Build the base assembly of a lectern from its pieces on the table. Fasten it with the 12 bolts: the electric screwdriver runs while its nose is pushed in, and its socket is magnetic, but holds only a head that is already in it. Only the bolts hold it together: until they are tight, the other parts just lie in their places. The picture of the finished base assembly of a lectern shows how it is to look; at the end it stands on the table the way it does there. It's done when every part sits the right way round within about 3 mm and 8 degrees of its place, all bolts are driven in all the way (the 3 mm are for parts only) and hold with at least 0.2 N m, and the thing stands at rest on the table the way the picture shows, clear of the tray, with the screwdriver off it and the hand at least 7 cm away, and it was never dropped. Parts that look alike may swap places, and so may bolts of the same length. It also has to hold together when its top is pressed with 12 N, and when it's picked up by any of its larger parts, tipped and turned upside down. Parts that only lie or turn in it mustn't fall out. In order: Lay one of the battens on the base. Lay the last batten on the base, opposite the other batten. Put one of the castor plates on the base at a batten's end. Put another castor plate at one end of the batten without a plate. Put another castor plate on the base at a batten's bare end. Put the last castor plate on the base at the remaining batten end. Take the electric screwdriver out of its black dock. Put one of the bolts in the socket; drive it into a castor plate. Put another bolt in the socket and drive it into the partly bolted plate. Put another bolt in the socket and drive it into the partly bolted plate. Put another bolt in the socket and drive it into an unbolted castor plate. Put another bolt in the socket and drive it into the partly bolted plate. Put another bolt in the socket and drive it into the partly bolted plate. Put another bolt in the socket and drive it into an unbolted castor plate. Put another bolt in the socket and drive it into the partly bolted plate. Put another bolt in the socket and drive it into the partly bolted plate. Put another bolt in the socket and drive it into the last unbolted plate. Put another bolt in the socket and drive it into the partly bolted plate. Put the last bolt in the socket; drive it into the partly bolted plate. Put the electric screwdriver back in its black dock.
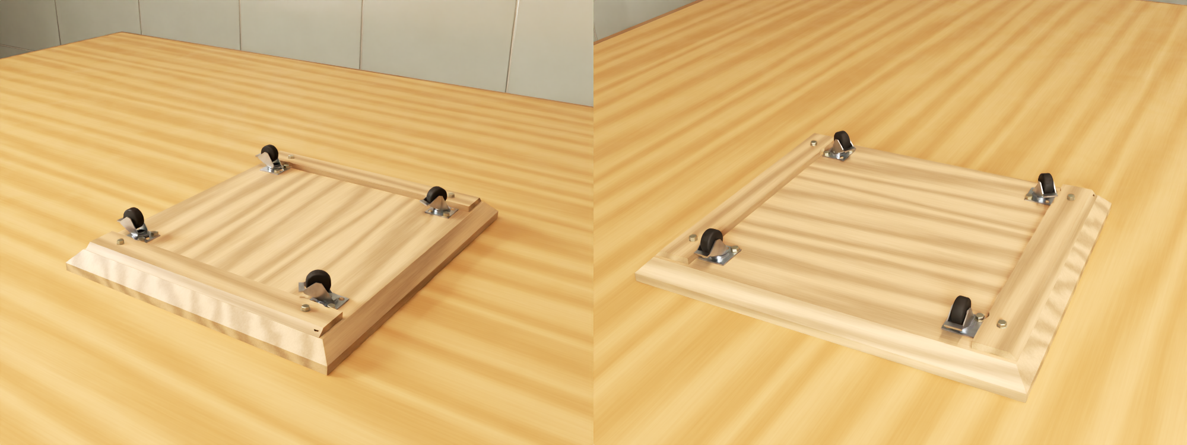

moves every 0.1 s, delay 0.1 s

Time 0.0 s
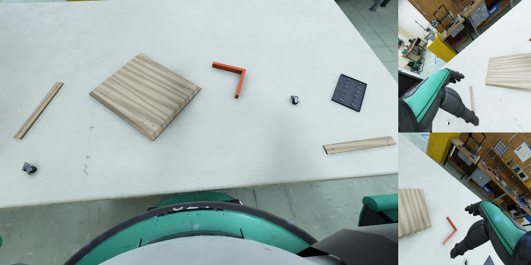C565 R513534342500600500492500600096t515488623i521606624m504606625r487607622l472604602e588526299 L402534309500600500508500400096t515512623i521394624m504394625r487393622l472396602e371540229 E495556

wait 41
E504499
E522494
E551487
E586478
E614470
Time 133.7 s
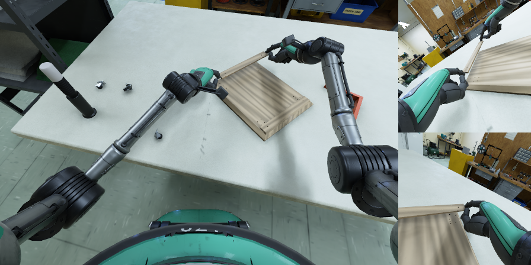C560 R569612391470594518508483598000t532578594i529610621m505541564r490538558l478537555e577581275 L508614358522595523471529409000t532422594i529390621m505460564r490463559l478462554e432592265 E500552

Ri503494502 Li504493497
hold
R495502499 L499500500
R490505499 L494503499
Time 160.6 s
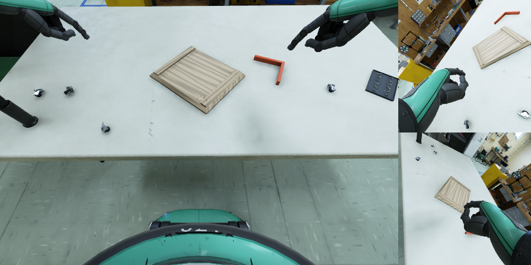C560 R565560333500600500430500571000t532578594i528610622m505541564r490538558l478537555e605568261 L408568355500600500450500414000t532422594i529391622m505460564r490463559l478462554e384558263 E500552

hold
hold
hold
hold
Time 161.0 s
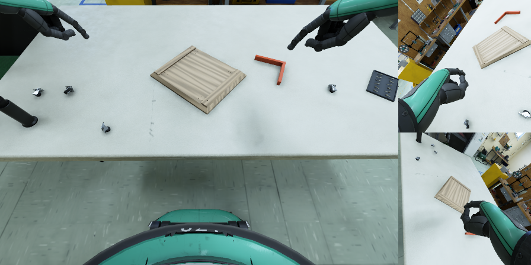C560 R565560333500600500430500571000t532578594i528610622m505541564r490538558l478537555e606568261 L408568355500600500450500414000t532422594i529391622m505460564r490463559l478462554e384558263 E500552

hold
hold
hold
hold
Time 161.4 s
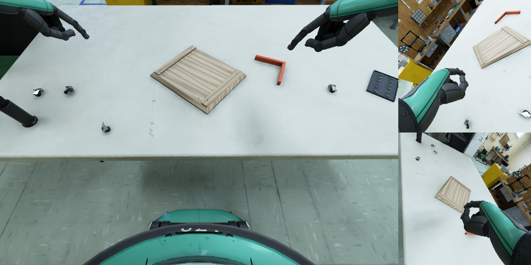C560 R565560333501600500430500571000t532578594i528610622m505541564r490538558l478537555e606568261 L408568355500600500450500414000t532422594i529391622m505460564r490463559l478462554e384558262 E500552

hold
hold
L500501500
L500509500
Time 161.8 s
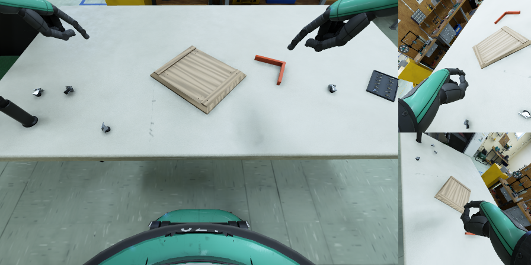C560 R565560333501600500430500571000t532578594i528610622m505541564r490538558l478537555e606568261 L408568355500600500450500414000t532422594i529391622m505460564r490463559l478462554e384558262 E500552

L500519499
L499533499
L497544499
L497551499
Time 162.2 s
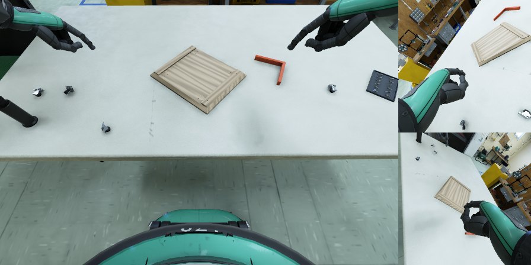C560 R565560333500600500430500571000t532578594i528610622m505541564r490538558l478537555e606568261 L408582355500600499450500414000t532422594i529391622m505460564r490463559l478462554e384563258 E500552

L499552500
L500551500
L500550500
L500542500
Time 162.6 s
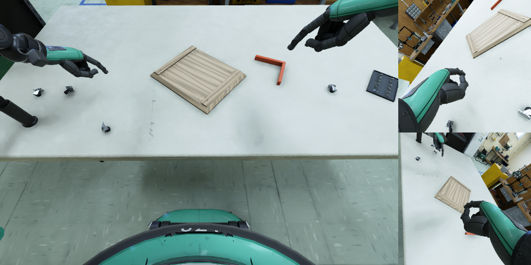C560 R565560333501600500430500571000t532578594i528610622m505541564r490538558l478537555e606568261 L407604355500600499450500414000t532422594i529391622m505460564r490463559l478462554e387569254 E500552

L500531500
L501517500
L500507499
hold
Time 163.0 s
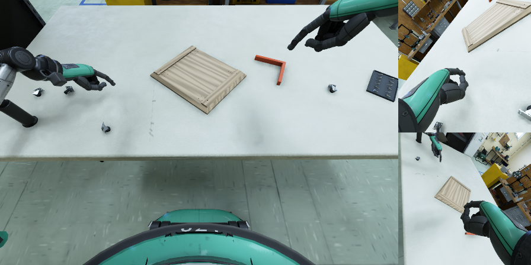C560 R565560333501600500430500571000t532578594i528610622m505541564r490538558l478537555e606568261 L407613355500600499450500414000t532422594i529391622m505460564r490463559l478462554e388572252 E500552

hold
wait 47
Lt500505506i498500500
Lt498524522i494501501m501500502r500499501
Lt490561532i490503502m501499505r500499503l500500502
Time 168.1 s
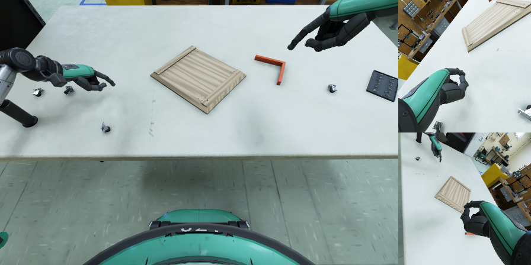C560 R565560333501600500430500571000t532578594i528610622m505541564r490538558l478537555e606568261 L407613355500600500450500414000t532424598i528391622m505460564r490463559l478462554e388572252 E500552

Lt487575523i491504502m501499507r500498506l500499504
Lt485565507i492503501r500498506l501499504
Lt490538496m500498505l501499503
Lt495517496l500499502
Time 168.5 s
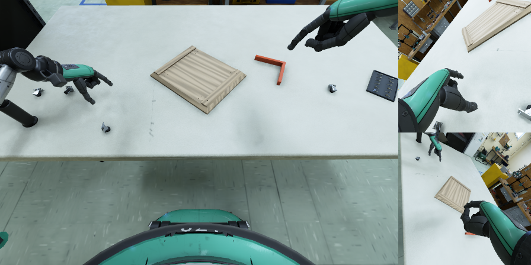C560 R565560333501600500430500571000t532578594i528610622m505541564r490538558l478537555e606568261 L407613355500600500450500414060t518502626i516394624m506459571r490461565l479462558e388572252 E500552

hold
Lm500499501
hold
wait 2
L501500498501500502500t500490502i500511502
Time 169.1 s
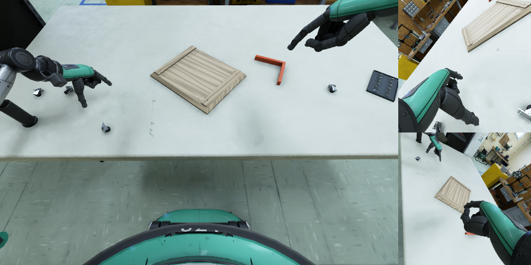C560 R565560333501600500430500571000t532578594i528610622m505541564r490538558l478537555e606568261 L407613355500600500450500414072t515512623i515394623m506456574r490460566l479461560e388572252 E500552

L503500494502499504500t500484502i500516501
L506500489502498507500t500484499i500516497
L510501484503497511500t500489494i500512490
L512502482504497513500t500490487i501512483
